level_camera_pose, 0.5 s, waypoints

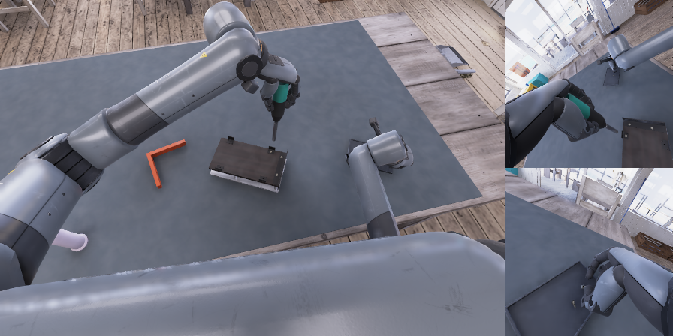R 433 674 377, -2 97 24, 100 0 8, 3, tips 17 32 108, 25 60 109, 6 43 75, -13 40 67. L 65 440 403, 1 100 -1, -93 1 -38, 25, tips 17 -26 123, 25 -67 124, 6 -68 124, -14 -61 121. Base. Camera 691, 0 89 46, 100 0 0
R608668344498597524600500508003t500500500i500500500m500500500r500500500 L516610351501600499407501462025t500500500i500500500m500500500r500500500 B500500500

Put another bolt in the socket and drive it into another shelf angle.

R608671345498597524600500508004 L516610351501600499407501462010t505462484i498524490m499515494
